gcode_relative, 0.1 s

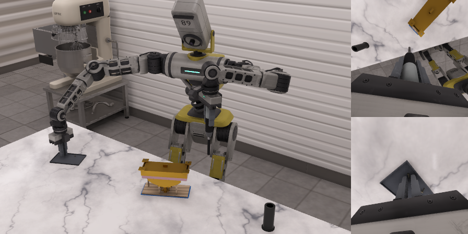R 431 -548 17, 0 0 -100, -97 23 0, 10. L 431 200 318, 1 -1 -100, -71 -71 0, 31. Base. Camera 1891 715 1031, -83 -38 -41, -41 91 -2

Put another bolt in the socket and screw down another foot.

T1 G91 G1 X-0.1 Y0.2 Z-0.9 A0.0 B0.0 C0.0 S9.8
T2 G91 G1 X0.0 Y0.0 Z0.0 A0.0 B0.0 C0.0 S20.7
